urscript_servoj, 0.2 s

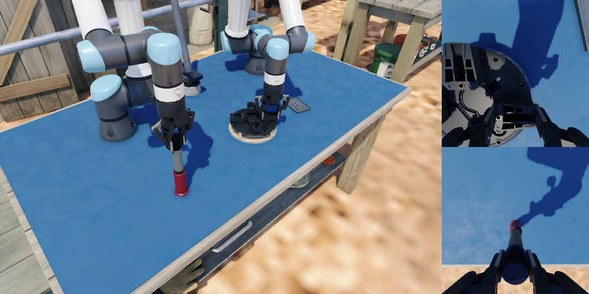R joints -17 -7 115 108 90 -17, 503 -419 221, 1 0 -100, 0 100 0, 35. L joints 28 17 114 132 90 -10, 457 60 72, 1 0 -100, 61 79 1, 56. Camera 1108 -781 788, -57 50 -65, 66 75 0
servoj([-0.3000, -0.1184, 2.0116, 1.8931, 1.5723, -0.2964]) # right
rq_move(152) # right
servoj([0.4864, 0.2942, 1.9967, 2.2974, 1.5782, -0.1659]) # left
rq_move(89) # left

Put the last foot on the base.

servoj([-0.3006, -0.1162, 2.0111, 1.8906, 1.5710, -0.2969]) # right
rq_move(179) # right
rq_move(52) # left
